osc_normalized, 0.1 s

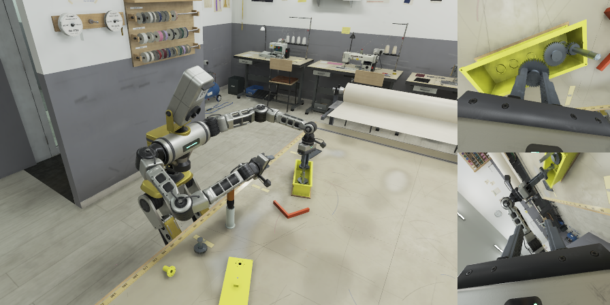R 450 160 277, 0 98 -21, -34 -19 -92, 40. L 507 482 132, 5 -14 -99, -19 -97 13, 24. Base. Camera 1002 -935 982, -51 71 -48, 81 59 1

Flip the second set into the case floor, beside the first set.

[0.000, 0.000, 0.000, 0.000, 0.000, 0.000, 0.27, -0.002, 0.007, -0.050, -0.032, -0.016, 0.000, 1.00, 0.000, 0.000, 0.000]
